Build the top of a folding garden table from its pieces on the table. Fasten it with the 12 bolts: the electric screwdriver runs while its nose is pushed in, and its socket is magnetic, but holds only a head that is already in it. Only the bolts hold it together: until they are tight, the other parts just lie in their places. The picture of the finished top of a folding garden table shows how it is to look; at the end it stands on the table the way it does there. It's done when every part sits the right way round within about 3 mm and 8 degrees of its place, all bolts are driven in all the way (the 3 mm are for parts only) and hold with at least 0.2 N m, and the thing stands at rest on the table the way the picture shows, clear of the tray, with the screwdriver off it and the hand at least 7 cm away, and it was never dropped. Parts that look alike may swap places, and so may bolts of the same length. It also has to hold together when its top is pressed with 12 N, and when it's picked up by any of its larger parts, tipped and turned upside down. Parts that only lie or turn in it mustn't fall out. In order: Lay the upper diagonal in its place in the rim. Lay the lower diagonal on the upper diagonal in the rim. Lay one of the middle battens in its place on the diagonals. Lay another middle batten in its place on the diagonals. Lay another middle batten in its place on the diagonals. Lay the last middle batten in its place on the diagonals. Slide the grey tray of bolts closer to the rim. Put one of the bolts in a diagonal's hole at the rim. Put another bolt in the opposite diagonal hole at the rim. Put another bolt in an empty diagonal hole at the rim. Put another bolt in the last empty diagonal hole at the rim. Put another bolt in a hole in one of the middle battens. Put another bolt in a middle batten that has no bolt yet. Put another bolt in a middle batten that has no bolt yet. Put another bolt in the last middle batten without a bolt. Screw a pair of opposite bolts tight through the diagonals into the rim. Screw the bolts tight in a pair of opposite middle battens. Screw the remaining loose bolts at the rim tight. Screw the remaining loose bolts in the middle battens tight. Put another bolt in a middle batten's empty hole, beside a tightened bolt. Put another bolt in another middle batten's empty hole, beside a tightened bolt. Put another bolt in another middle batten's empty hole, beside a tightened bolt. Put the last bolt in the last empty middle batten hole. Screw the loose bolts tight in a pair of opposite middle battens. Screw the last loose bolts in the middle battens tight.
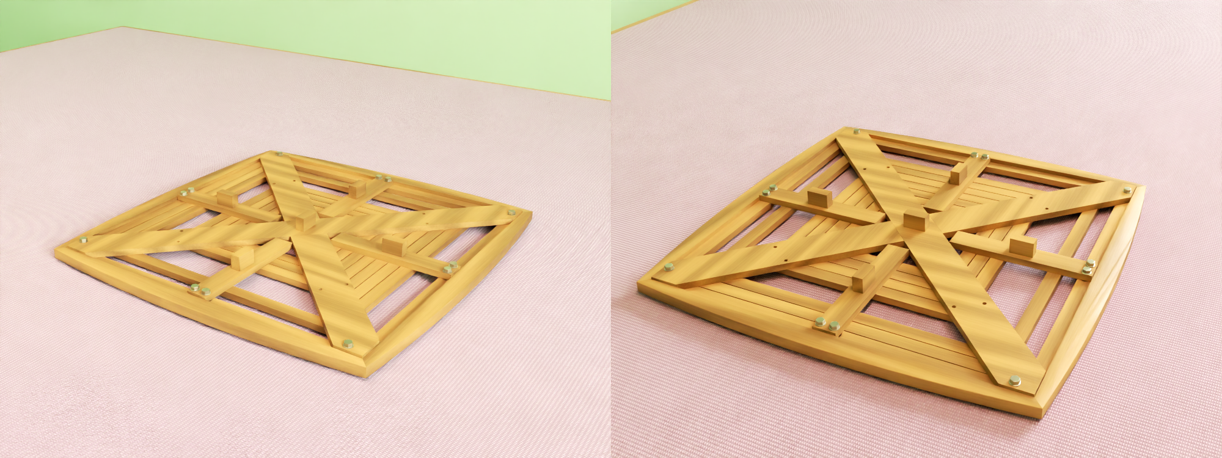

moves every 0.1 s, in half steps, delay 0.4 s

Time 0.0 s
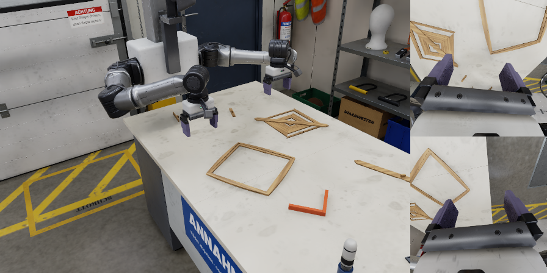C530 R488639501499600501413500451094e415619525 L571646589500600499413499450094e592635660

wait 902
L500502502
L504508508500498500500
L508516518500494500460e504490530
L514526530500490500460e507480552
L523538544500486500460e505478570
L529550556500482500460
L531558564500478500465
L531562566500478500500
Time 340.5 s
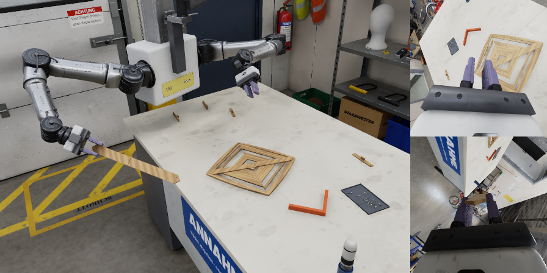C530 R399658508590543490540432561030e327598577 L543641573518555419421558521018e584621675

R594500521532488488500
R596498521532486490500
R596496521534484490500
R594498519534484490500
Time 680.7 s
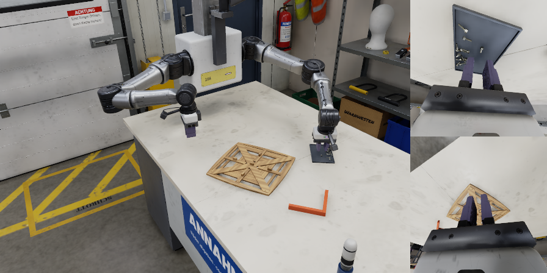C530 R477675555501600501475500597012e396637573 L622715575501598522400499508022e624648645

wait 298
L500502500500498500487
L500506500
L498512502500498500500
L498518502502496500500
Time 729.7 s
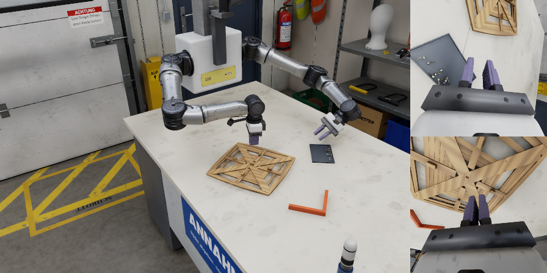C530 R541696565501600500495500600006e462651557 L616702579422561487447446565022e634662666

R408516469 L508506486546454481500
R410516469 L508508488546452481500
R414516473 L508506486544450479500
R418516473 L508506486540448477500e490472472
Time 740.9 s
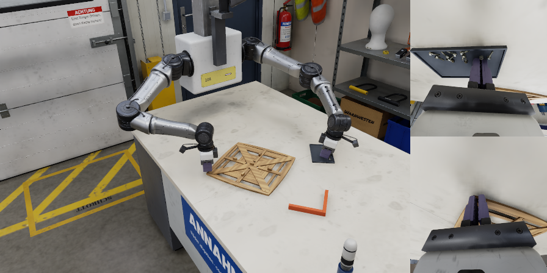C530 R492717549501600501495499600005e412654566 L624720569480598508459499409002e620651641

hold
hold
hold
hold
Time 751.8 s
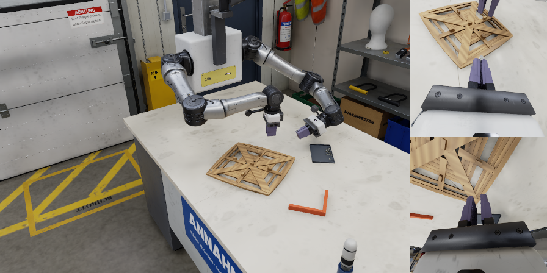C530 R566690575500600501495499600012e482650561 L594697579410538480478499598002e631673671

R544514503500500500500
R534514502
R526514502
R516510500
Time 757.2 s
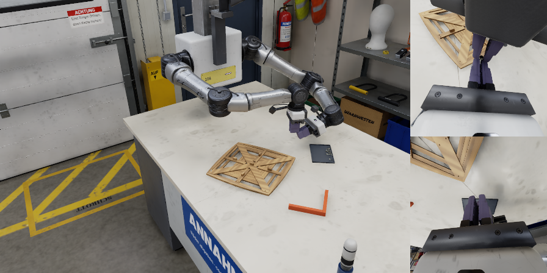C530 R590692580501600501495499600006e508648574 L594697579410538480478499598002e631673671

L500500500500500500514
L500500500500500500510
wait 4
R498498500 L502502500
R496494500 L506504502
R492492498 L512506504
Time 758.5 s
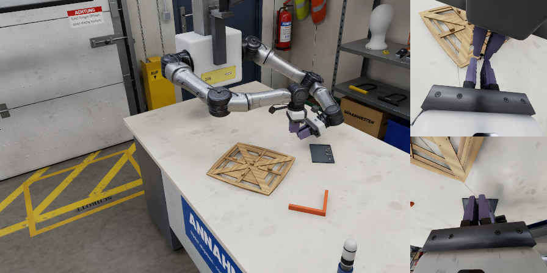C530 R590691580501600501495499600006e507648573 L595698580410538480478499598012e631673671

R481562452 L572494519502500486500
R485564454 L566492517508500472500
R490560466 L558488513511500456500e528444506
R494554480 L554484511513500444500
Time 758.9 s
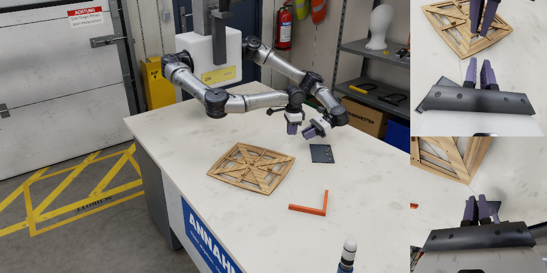C530 R586693576501600501495499600006e504649571 L603699581410538480478499598012e632673672

R496544492 L554482515515500438500
R498530500 L554482515517500436500
R500518502 L552482513517500438500
R500510500 L544482509513500446500
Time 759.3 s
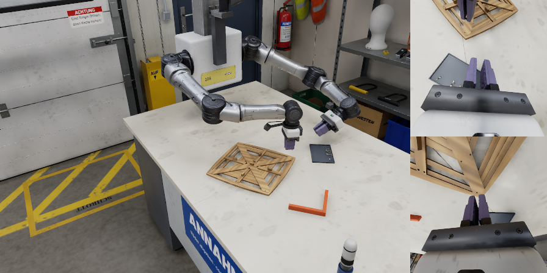C530 R583707566501600501495499600006e501655571 L617698585420557482478499597012e636665674

R500504498 L532488506509502462500
L518494504506502478500
L506498502
L502498502500500498500e502490500
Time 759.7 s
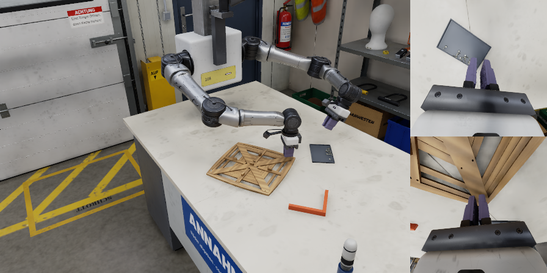C530 R582714566501600501495499600006e501659572 L629694588455589491477499597012e641652674

L500500500
hold
hold
hold
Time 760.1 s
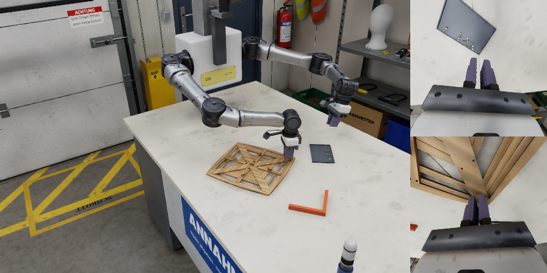C530 R582715565501600501495499600006e501659572 L634692589473596495478499597012e641648674

hold
hold
hold
hold
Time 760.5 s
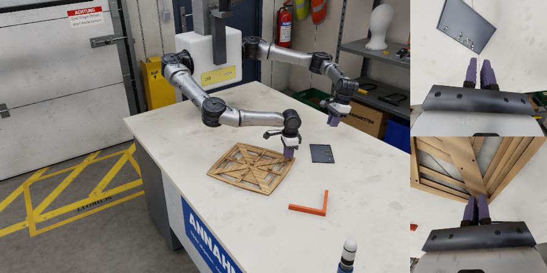C530 R582715565501600501495499600006e501659572 L634692589474596495477499597012e641647674

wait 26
R502504500
R502506500
hold
R500502502
hold
R498502500
R498504500
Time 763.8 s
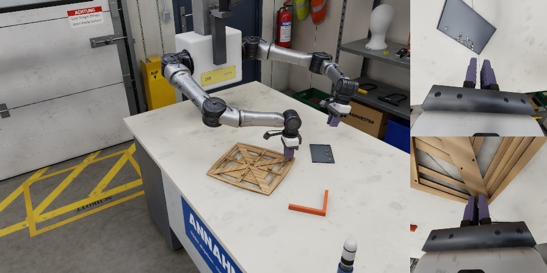C530 R583715565501600501495499600006e501659572 L634692589474596495477499597012e641647674

hold
R500504500
hold
R500502500
hold
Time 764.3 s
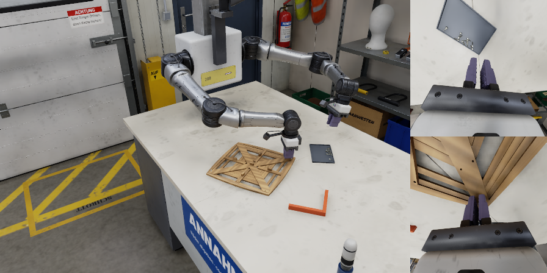C530 R582716566501600501495499600006e501659572 L634692589474596495477499597012e641647674

hold
hold
hold
hold
hold
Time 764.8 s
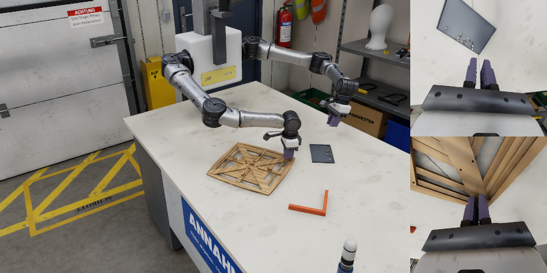C530 R583716565501600501495499600006e501659572 L634692589474596495477499597012e641647674

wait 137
R500502500 L500504498498506498500
R500504502 L500508496496512494488
R502506502 L500514492492524488500
R504508500 L500522488488538482500
L500530484486552476500
R500504498 L502534480484560472500
L502534480486562470500
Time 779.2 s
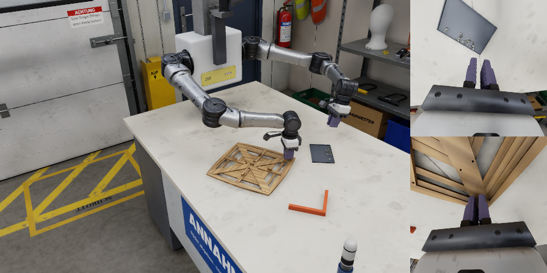C530 R583717566501600501495499600006e501660573 L634693588475597494482501598012e641647674

R498504500 L502532480488560470500
L500532480492560468500e496502488
R498502502 L500534480494562468500
L500534482496554472500
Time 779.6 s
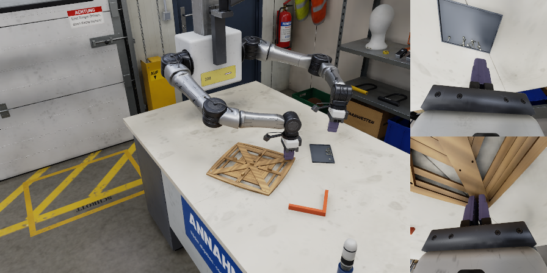C530 R583718565501600501495499600006e501660573 L634700584491599489526513596000e640650672

R500502502 L500536488498542476500
R502502502 L502536492500528482500
L502536496500516490500
L502530498
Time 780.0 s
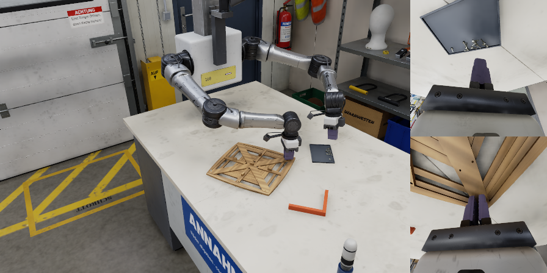C530 R583718566501600501495499600006e501660573 L634707581506599484565508576000e639651670

R502502502500500500515 L502524500500502500500
R500502502500500500506 L500518502
L500512504
L498506506
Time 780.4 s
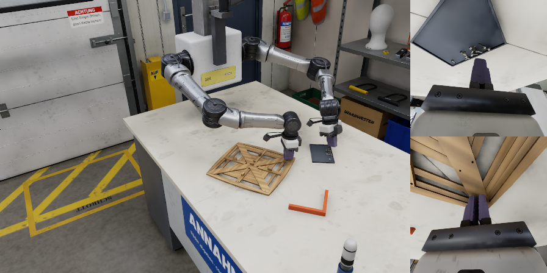C530 R583718566501600501495499600006e501660573 L634715579515597481581499559000e638654668

L494502508
R502496498 L490502512
R500490498 L490502514
R500478500 L490500516
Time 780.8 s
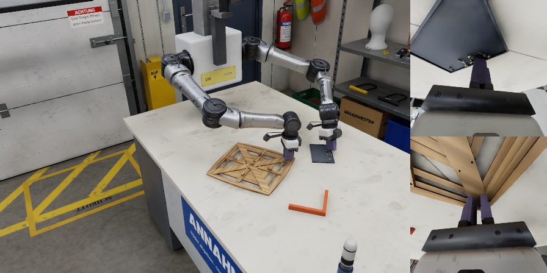C530 R583718566500600501495499600016e501660573 L634719579515597481582499558000e637656668

R498464500 L490496514
R486452502 L492492506
R470444506500500500504 L494488496
R448448511 L494486480
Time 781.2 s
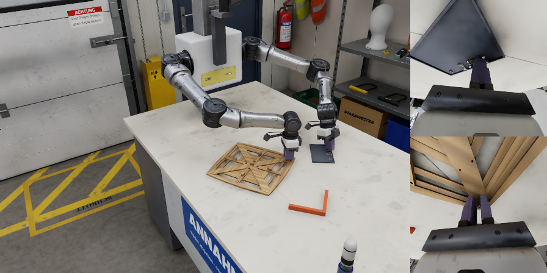C530 R583717566501600501495499600012e501660573 L632720581515597480581499558000e638656670

R432454517 L495486464
R420458519 L497494456
R416460521500500500497 L497504458
R416462521 L498510472
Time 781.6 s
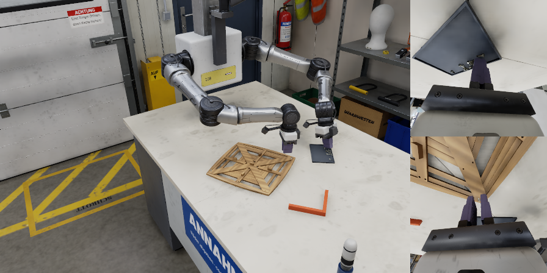C530 R580707567501600501495499600012e497655569 L631718583515597480581499558000e639655671

R416460521 L498514488
R420462521 L500514500e498500496
R424464521 L498510504
R442472517 L496502506
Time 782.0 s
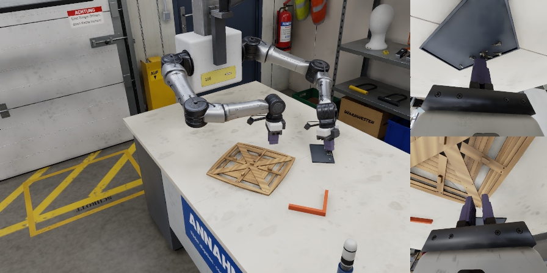C530 R563697571501600500495500600016e481652561 L630717574515597481582499558000e635655663

R462482511 L492502510
R482490506 L490500514
L490500518
L488500518
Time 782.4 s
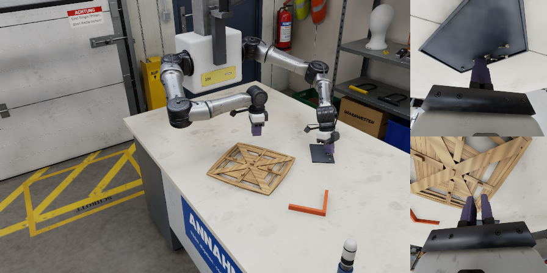C530 R546689576502600500495500600013e465649556 L629719573515597480581499558000e634656662

L486500518
L488500516
L490500516
L488500516
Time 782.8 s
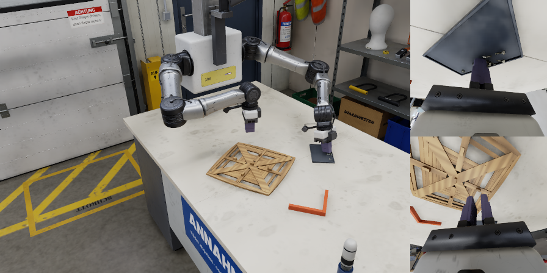C530 R541686577501600500495500600013e461648556 L627719577515597480581499558000e636656665

L488500516
L490496514
L494490508500498500500
L502484496500490500500
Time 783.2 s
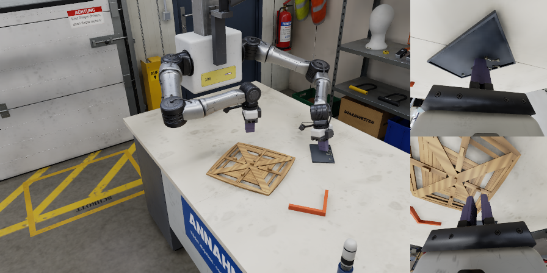C530 R541686577501600500495500600013e461648556 L624719580515597480582499558000e637656668

L510482486500480500500
L520482474500462502500
L529482464502446502500
L531484462502444500500
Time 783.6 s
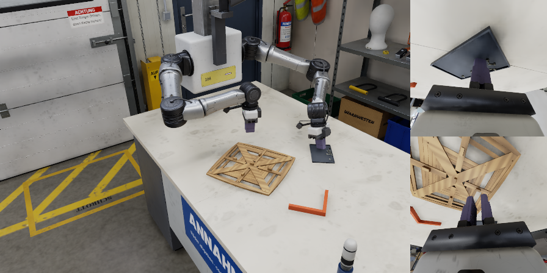C530 R541686577501600500495500600013e461648556 L623719583516597480581499559000e638656669

L527486466500448498500
L520490474498460498500
L514492484498472498500
L508496492500486498500
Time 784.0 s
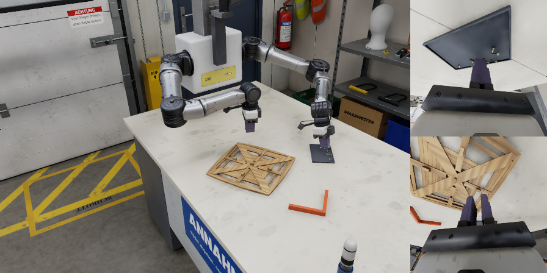C530 R541686577501600500495500600013e461648556 L627715577519597486562499578000e635655663

hold
hold
hold
hold
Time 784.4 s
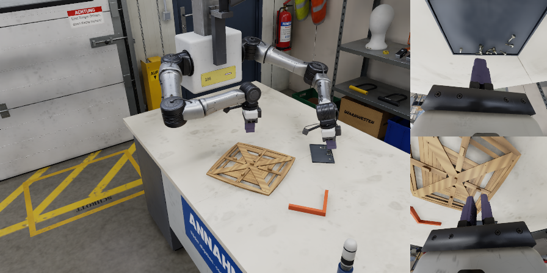C530 R541686577501600500495500600013e461648556 L632712571523597492535499594000e631655656

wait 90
L500504500
L500508500
L500516500
L500522500e496504496
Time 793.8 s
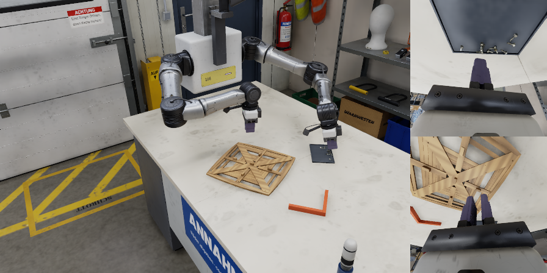C530 R541686577501600500495500600013e461648556 L632712571524597493533499594000e630655655

L500524500
L500522500
L500518502
L498512500
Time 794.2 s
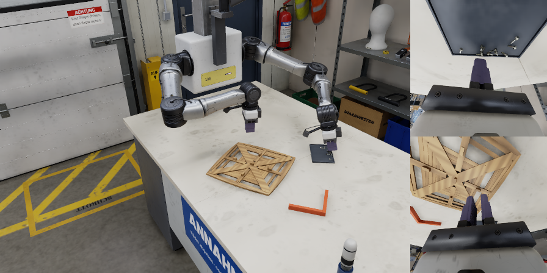C530 R541686577501600500495500600013e461648556 L632715571524597493533499594000e630656655

L494506500
L490502502
L486500506
L482500508
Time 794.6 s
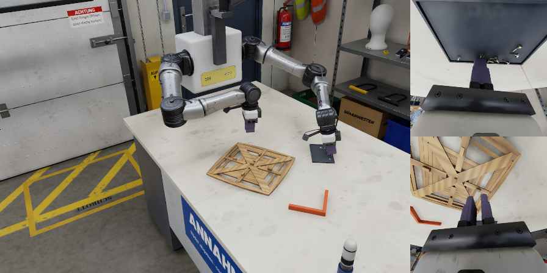C530 R541686577501600500495500600013e461648556 L632719571524597493533499594000e629657655

L480500508500500502500
L480500506
L480500506
L480500506
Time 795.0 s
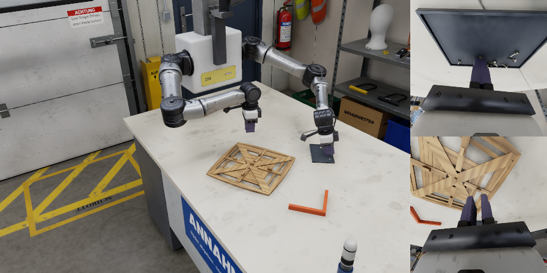C530 R541686577501600500495500600013e461648556 L629719572524597493534499594000e629658655

L482500506
L484496506
L492492500
L500488492
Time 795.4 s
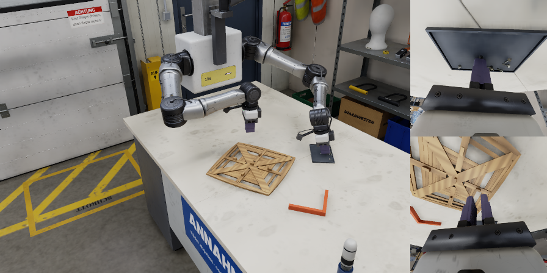C530 R541686577501600500495500600013e461648556 L624719573523597493533499594000e630658656

L514484476
L529484462
L539492451
L539500449
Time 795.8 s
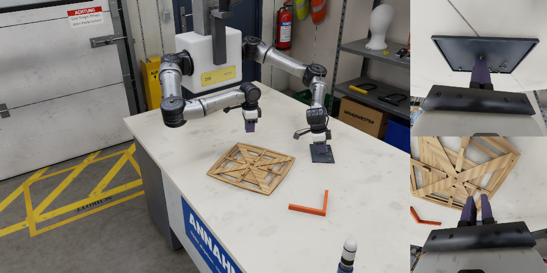C530 R541686577501600500495500600013e461648556 L622718574523597493533499594000e630658657

L529508462
L518514478
L508516490
L502512498
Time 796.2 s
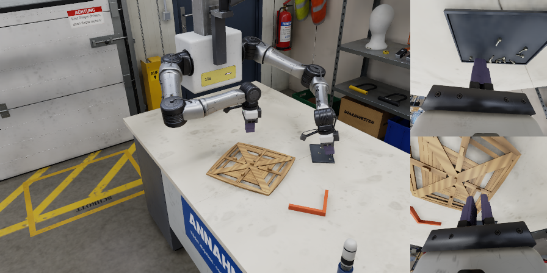C530 R541686577501600500495500600013e461648556 L629716565523597493533499594000e626656651

L494506502
L490504502
L486502504
L484500506
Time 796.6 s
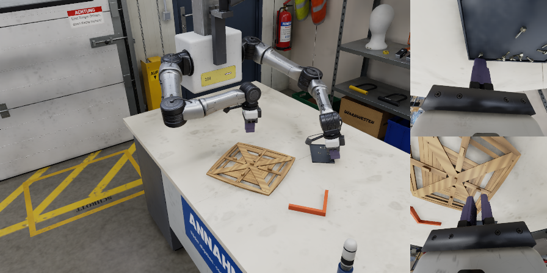C530 R541686577501600500495500600013e461648556 L632719561523597493533499594000e621657645

L482500508
L482502508
L480500506
L480500506
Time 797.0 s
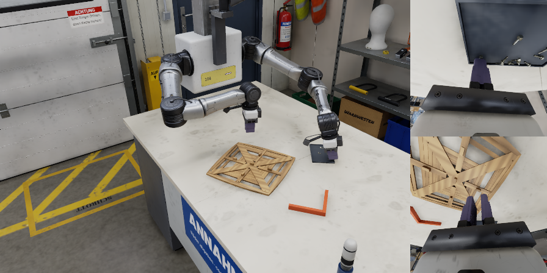C530 R541686577501600500495500600013e461648556 L630719561523597493533499594000e621658646

L482498506e506492502
L486494506
R500500500 L494488510500498500500
L502486518500496500500
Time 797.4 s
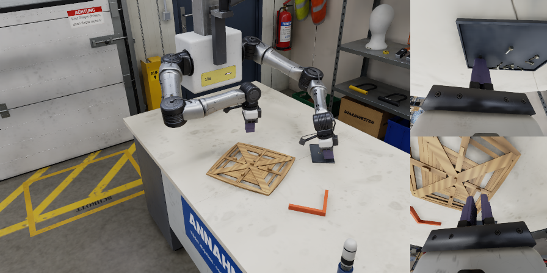C530 R541686577501600500495500600013e461648556 L626719563524597493533499594000e623658647

L513486538500494500500
L519488558500490500500
L521494572500488500500
L521500574502486500500
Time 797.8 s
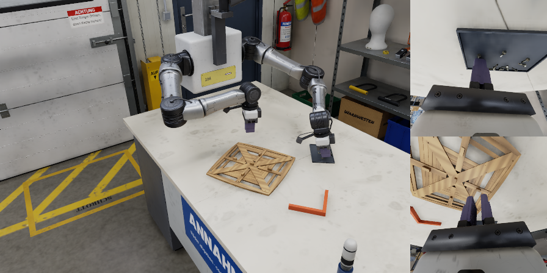C530 R541686577501600500495500600013e461648556 L624717566524597493532499595000e625657649

L517508560502488500500
L513512540500492500500
L506514522
L502514508
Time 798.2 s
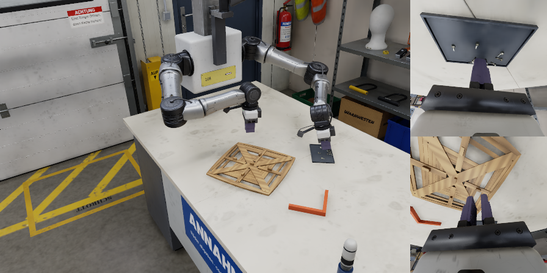C530 R541686577501600500495500600013e461648556 L628716578525597494525499597000e632656659

L496512502
L492506500
L488502502
L484502502
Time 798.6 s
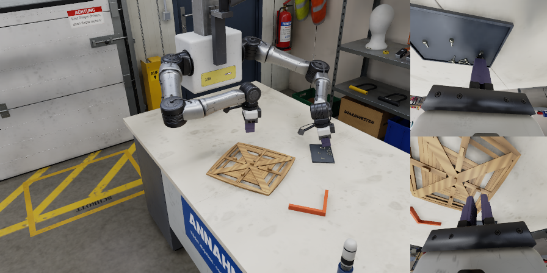C530 R541686577501600500495500600013e461648556 L630718586525597496520499598000e636657667

L482500504
L480500504
L482498502
L486494500
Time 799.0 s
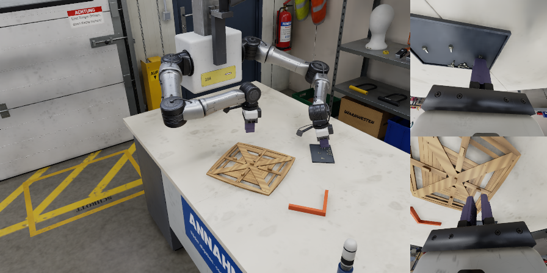C530 R541686577501600500495500600013e461648556 L628719586525597496520499598000e636658667

L492486498500506502500
L496484498502514502522
L500484496502524504500
L500488494502530504500
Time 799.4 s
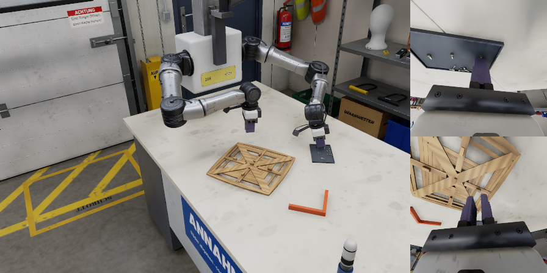C530 R541686577501600500495500600013e461648556 L624719587525597496520499598000e636658667

L500490494500528504500
L500494496500522502500
L500496498500514502500
hold
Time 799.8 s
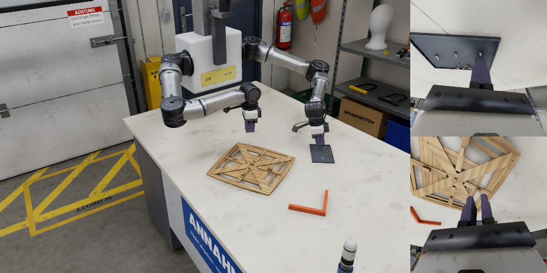C530 R541686577501600500495500600013e461648556 L623716586522597494533499594000e636657667

L500500500500500500500
hold
hold
hold
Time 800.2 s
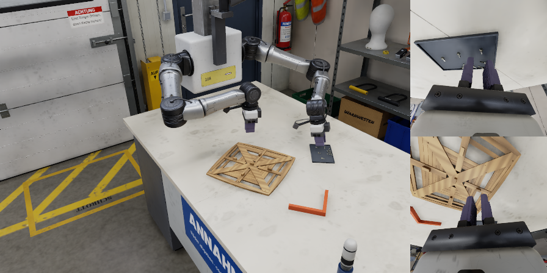C530 R541686577501600500495500600013e461648556 L623715586519598491546499589022e637655668

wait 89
L502500500500498500487
L504504500498490496500
L506508502498478490500
L506514504496468486500
L508518504494464484500
L506518504496474488500
L502516502
